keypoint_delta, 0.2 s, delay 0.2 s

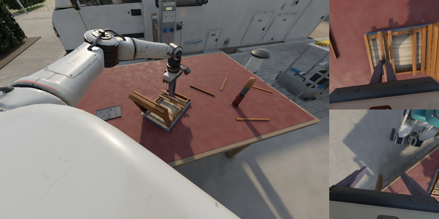R 420 239 -2, 0 100 0, -82 0 57, 128. L 46 478 530, 0 100 0, -58 1 -82, 12. Base. Head 35 50. Camera 541, 0 77 64, 100 0 0

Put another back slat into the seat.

L501512501502499503497499496 B500500500
